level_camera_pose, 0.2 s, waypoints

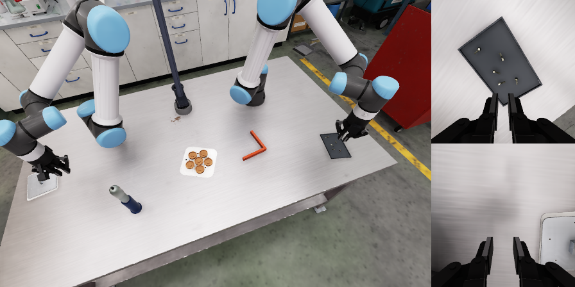R -694 735 395, -1 100 2, -92 0 -40, 26. L 557 727 541, 0 100 0, 87 0 -50, 13. Camera 829, -3 81 58, 100 4 0
R327684349499600502408500460026 L639682385500600500587500450013

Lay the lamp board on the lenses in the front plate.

R313683348498600502409499458026
